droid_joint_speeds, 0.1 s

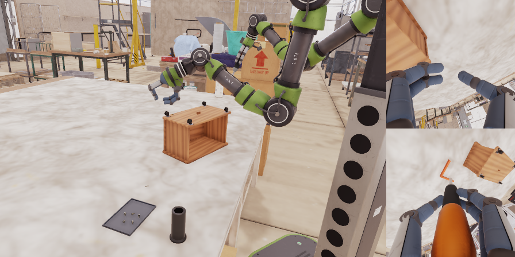R joints -7 42 85 -6 -101 -121, 708 -89 374, 1 48 -87, -68 65 35, 19, tips 0 -18 145, 12 19 146, -12 16 147. L joints 30 0 121 -31 -65 -127, 491 513 266, 42 24 -87, 15 93 33, 23, tips 0 21 129, 12 -20 131, -12 -20 131. Torso joints 689. Base. Camera -491 1005 565, 78 -52 -35, -54 -84 4

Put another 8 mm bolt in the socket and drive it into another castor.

[0.02, 0.01, -0.05, 0.02, 0.04, 0.00, 0.97, 0.000, 0.000, 0.000, 0.000, 0.000, 0.000, 0.000, 0.000, 0.000, -0.04, 0.01, -0.01, -0.04, -0.02, 0.02, 0.81, 0.000, 0.000, 0.000, 0.000, 0.000, 0.000, 0.000, 0.000, 0.000, 0.000, 0.000, 0.000, 0.00]
